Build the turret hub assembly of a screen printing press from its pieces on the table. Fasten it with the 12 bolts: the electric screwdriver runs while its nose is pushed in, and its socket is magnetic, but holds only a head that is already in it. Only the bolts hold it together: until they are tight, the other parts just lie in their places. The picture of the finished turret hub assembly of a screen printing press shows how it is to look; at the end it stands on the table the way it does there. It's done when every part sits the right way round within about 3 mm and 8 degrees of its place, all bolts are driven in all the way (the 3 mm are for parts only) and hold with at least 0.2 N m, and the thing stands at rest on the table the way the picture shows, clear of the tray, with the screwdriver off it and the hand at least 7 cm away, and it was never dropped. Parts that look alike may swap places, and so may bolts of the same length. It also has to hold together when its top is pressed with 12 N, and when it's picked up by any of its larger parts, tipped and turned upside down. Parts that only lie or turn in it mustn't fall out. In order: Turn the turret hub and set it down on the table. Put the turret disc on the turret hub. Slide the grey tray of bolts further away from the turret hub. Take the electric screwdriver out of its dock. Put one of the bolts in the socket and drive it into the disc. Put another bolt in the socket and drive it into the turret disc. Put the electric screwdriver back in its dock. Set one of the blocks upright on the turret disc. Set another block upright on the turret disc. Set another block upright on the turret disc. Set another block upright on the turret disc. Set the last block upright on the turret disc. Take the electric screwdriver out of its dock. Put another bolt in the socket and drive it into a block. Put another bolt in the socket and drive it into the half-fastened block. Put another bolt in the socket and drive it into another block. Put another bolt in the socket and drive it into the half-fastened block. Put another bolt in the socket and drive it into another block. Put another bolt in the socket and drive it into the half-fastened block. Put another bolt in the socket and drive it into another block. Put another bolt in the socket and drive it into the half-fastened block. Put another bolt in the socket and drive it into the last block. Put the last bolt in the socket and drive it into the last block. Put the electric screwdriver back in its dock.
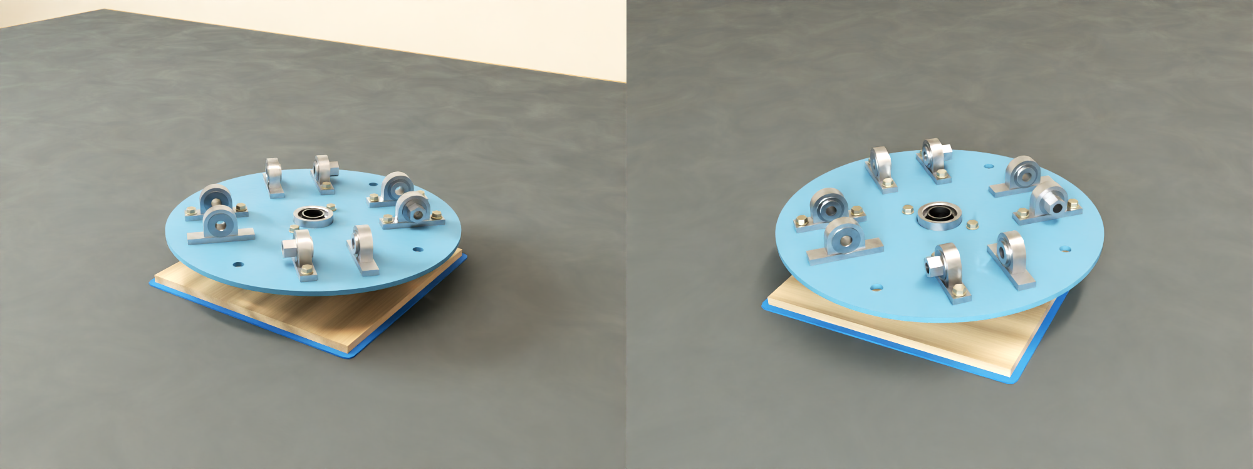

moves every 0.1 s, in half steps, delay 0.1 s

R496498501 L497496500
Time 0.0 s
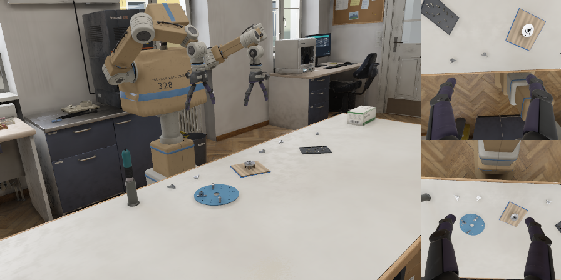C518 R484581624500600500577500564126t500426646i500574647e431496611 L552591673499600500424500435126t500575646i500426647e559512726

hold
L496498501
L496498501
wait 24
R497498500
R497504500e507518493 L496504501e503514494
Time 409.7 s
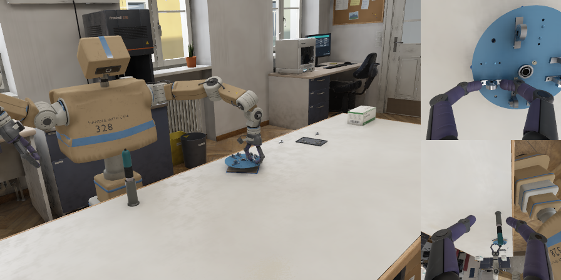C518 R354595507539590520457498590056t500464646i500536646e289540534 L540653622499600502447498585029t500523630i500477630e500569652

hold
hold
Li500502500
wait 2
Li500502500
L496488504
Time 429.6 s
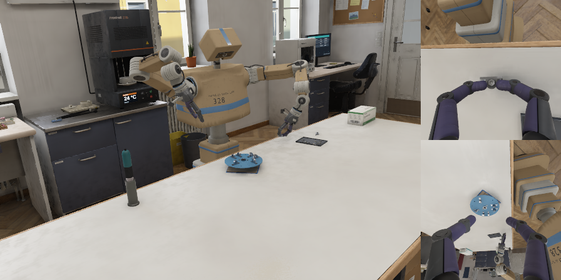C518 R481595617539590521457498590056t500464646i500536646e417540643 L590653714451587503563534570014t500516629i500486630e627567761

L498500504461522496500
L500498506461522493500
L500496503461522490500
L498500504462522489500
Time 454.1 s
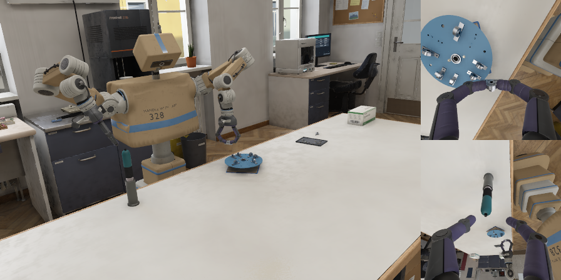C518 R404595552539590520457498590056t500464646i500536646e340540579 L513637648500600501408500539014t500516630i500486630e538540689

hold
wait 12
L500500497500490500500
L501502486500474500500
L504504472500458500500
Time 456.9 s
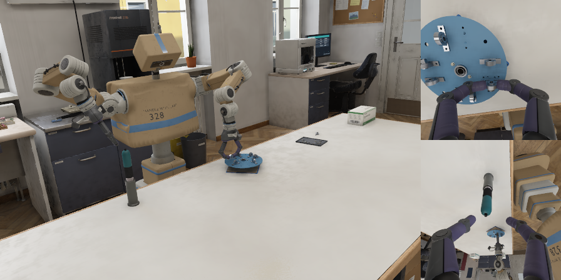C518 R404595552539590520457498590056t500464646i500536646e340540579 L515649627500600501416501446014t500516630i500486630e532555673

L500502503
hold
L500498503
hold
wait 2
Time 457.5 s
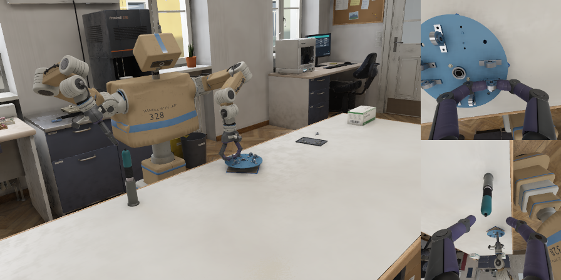C518 R404595552539590520457498590056t500464646i500536646e340540579 L515651627500600500416500446014t500516630i500486630e533556673

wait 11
L500498503
L500502503501500499500
L500504503
L500504503
L500502503500498500500
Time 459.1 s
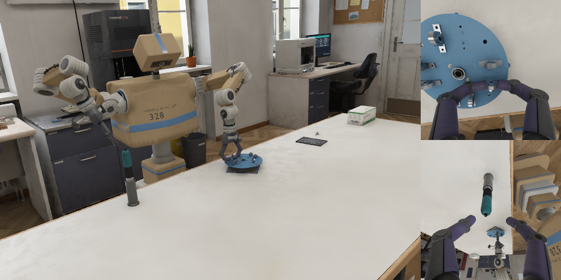C518 R404595552539590520457498590056t500464646i500536646e340540579 L515651627501600501416501446014t500516630i500486630e532556672

L500500503
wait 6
L501500504
L501500504500502503500
L500500503
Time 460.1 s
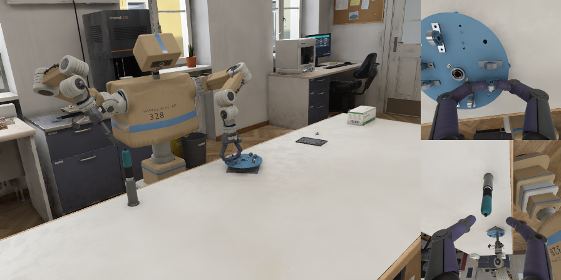C518 R404595552539590520457498590056t500464646i500536646e340540579 L515652627501600501416501445014t500516630i500486630e532557672

L500500503500500500500
L501500504
hold
L500498506
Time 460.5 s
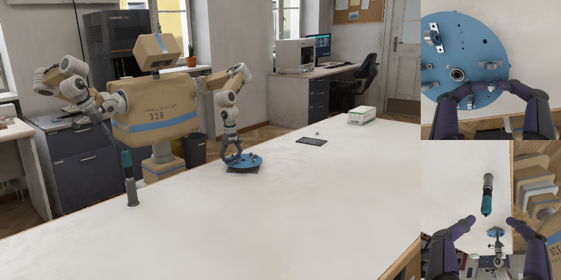C518 R404595552539590520457498590056t500464646i500536646e340540579 L515653627500600501416501446014t500516630i500486630e532557672

L498498504
L499498501
Li500516490
L500500500
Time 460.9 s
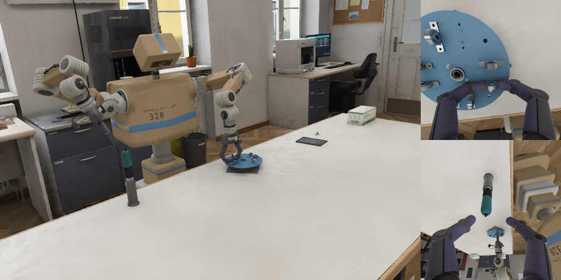C518 R404595552539590520457498590056t500464646i500536646e340540579 L515653627500600501416501446014t500516630i500486630e533557672

hold
L500498503
hold
hold
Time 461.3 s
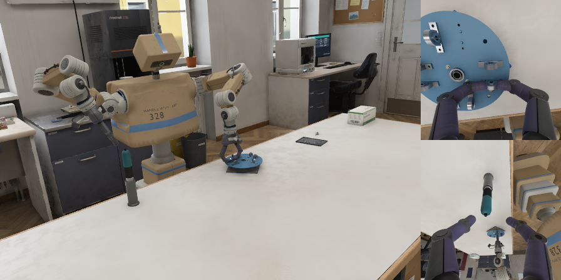C518 R404595552539590520457498590056t500464646i500536646e340540579 L515653627500600501416501446014t500516630i500486630e532557672

hold
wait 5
Lt500495498i500509495
Lt500500499i500501500
Lt500502500i500498500
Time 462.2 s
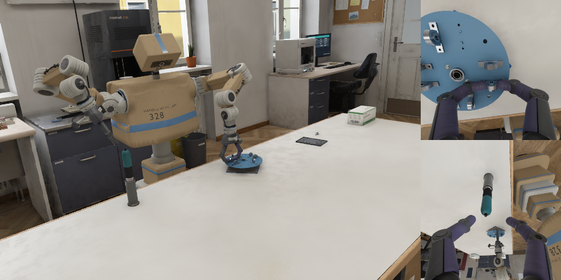C518 R404595552539590520457498590056t500464646i500536646e340540579 L515653627500600501416501446014t500517630i500486630e532557672

L500496503t500504500i500496500
Lt500506501i500494500
Lt500504500i500494500
Li500496500
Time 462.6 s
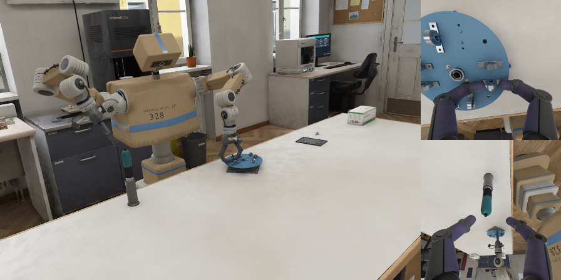C518 R404595552539590520457498590056t500464646i500536646e340540579 L515653627500600501416501446024t500522630i500481630e532557672

Lt500500499
hold
Lt500499500
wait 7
L500494503
L500482503
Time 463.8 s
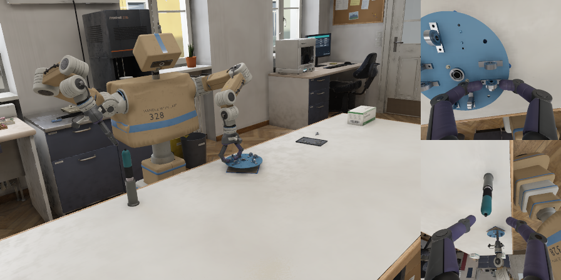C518 R404595552539590520457498590056t500464646i500536646e340540579 L515653627500600501416501446027t500522630i500478630e532557672

L500468503
L500454503
L500450503
L501450501
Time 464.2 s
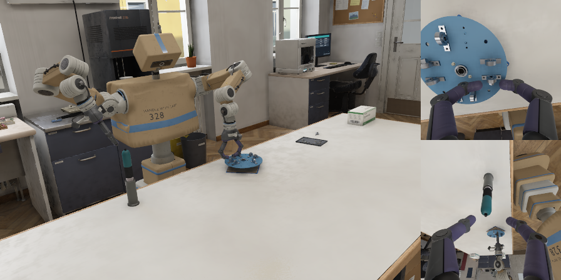C518 R404595552539590520457498590056t500464646i500536646e340540579 L515647627500600501416501446027t500522630i500478630e532553674

L501458501
L500468503
L500478503
hold
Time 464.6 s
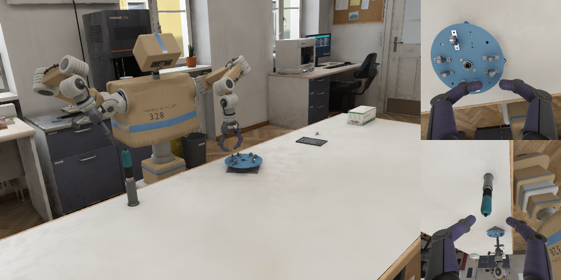C518 R404595552539590520457498590056t500464646i500536646e340540579 L515638627500600501416501446027t500522630i500478630e531548675

hold
hold
hold
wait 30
B500503500
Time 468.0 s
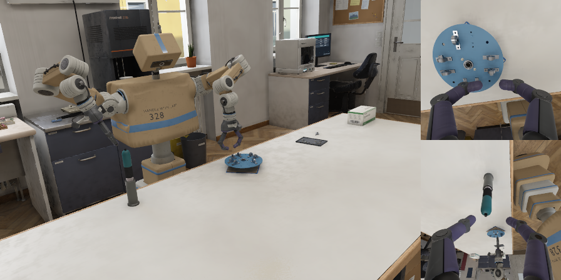C518 R404595552539590520457498590056t500464646i500536646e340540579 L515637627500600501416501446027t500522630i500478630e531548675

B500510500
B500517500
B500523500
B500530500
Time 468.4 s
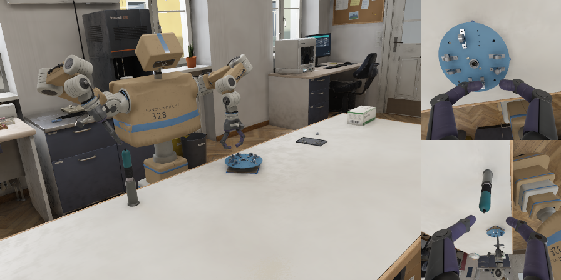C518 R408595556539590520457498590056t500464646i500536646e344540582 L519637630500600501416501446027t500522630i500478630e535548678

B500536500
B500543500
B500548500
B500552500
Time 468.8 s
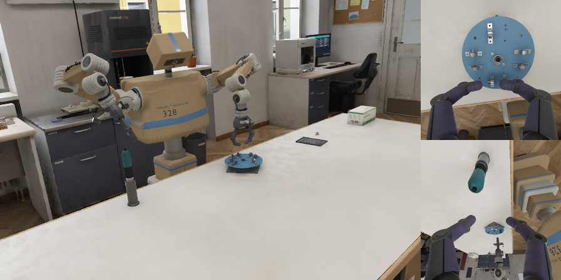C518 R421594566539590520457498590056t500464646i500536646e355540591 L532637641500600501416501446027t500522630i500478630e546548688

B500559501
B500562501
B500565500
B500568500
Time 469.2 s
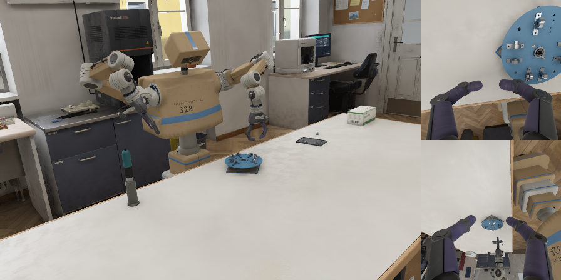C518 R441594583539590520457498590056t500464646i500536646e374540607 L552637657500600501416501446027t500522630i500478630e565548704

B500571500
B500572500
B499571501
B499572501
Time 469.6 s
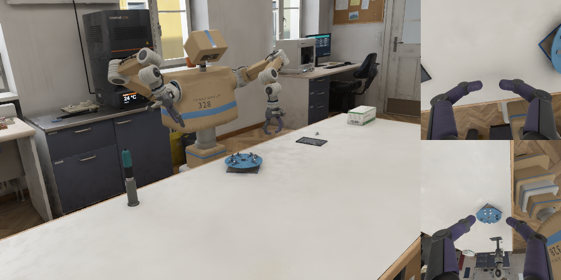C518 R465594603539590520457498590056t500464646i500536646e397540627 L576637677500600501416501446027t500522630i500478630e588548724

B500573500
B500571500
B500570500
B500565500
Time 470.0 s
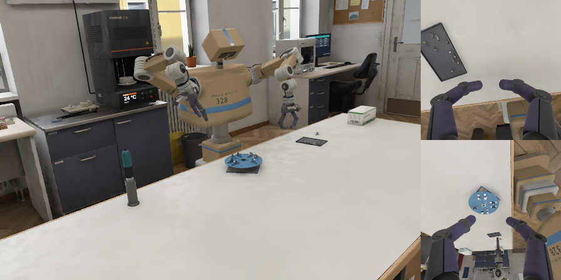C518 R489594623539590521457498590056t500464646i500536646e422540647 L599637698500600501416501445027t500522630i500478630e612548744

B500563501
B500559501
B500554500
B500551500
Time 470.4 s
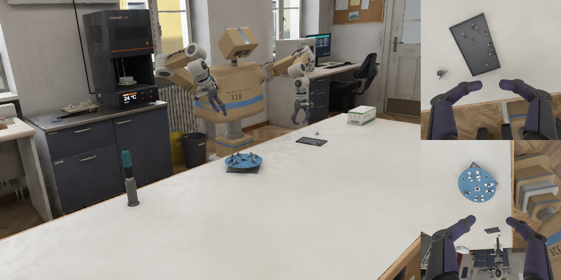C518 R509595640539590521457498590056t500464646i500536646e442540664 L620637715500600501416501445027t500522630i500478630e633547762

B500545500
B500539500
B500533500
B500525500
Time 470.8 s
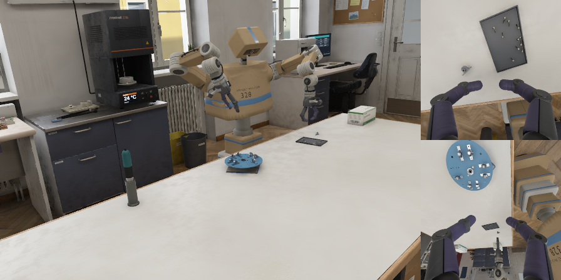C518 R523594652539590520457498590056t500464646i500536646e458540677 L634637727500600501416501445027t500522630i500478630e648547775

B500519500
B500512500
B500506500
hold
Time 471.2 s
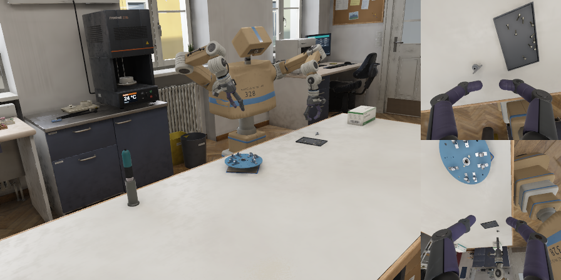C518 R529594657539590521457498590056t500464646i500536646e465540683 L640637732500600501416501445027t500522630i500478630e655548780

hold
hold
hold
hold
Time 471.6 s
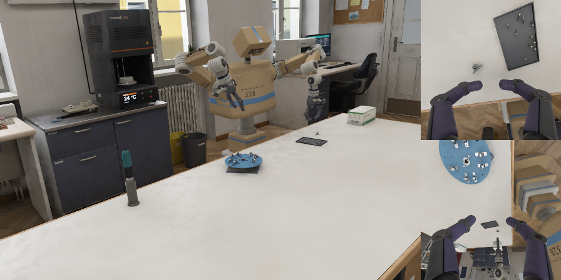C518 R529595657539590521457498590056t500464646i500536646e465540683 L639637732500600501416501445027t500522630i500478630e655547780

hold
hold
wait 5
L503498503501496501500t500501500
L511498506502484509500
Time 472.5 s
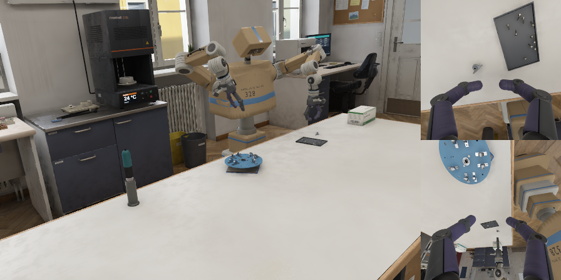C518 R529595657539590521457498590056t500464646i500536646e465540683 L639637732500600502416501445027t500522630i500478630e655548780

L521498511508470517500
L531498513512456525500
L539498513517446530500
L542498513523442531500e502520490
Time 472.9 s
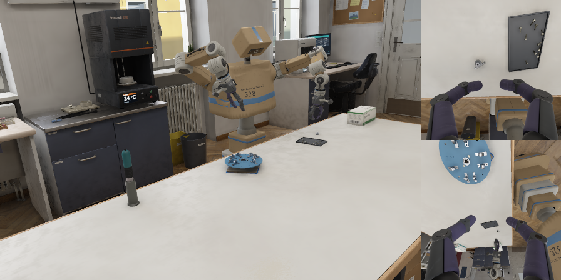C518 R529595657539590521457498590056t500464646i500536646e465540683 L645637733484599507434495425028t500523630i500478630e658550782

L539500513524446526500
L533510513523454522500
L524524511518468516500
L514536506510482507500
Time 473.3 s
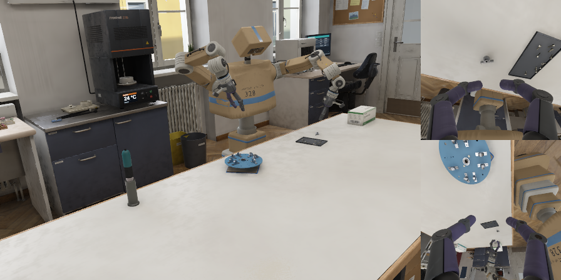C518 R529595657539590521457498590056t500464646i500536646e464540683 L652639735462592513466500406028t500523630i500478630e658556779

L504546504503494503500
L498542504
L497534503
L498524504
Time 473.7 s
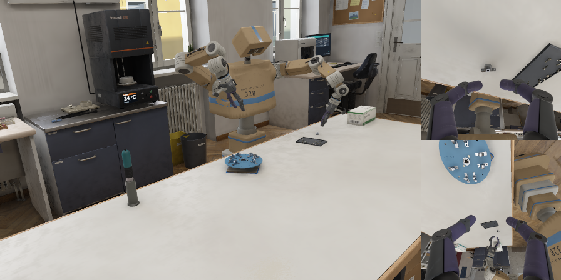C518 R529595657539590521457498590056t500464646i500536646e464540683 L654648736459590514471501404028t500523630i500478630e656564775

L498516504
hold
hold
hold
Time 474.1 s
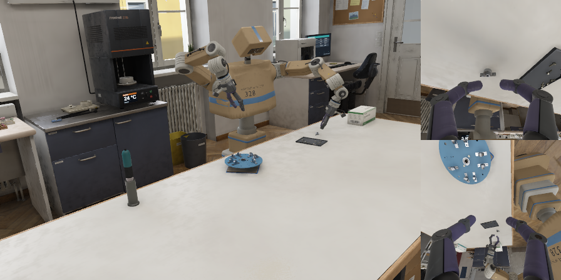C518 R529595657539590521457498590056t500464646i500536646e464539683 L653651736459590514471501404028t500523630i500478630e657566775

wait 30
L497502506
L494512508
L490520512
L488522514499498499500
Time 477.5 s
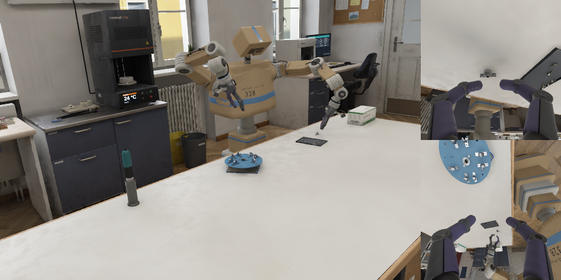C518 R529595657539590521457498590056t500464646i500536646e464539683 L653653736459590514471501404028t500523630i500478630e657567776

L491520514
L491522514
L490522512
L491518511
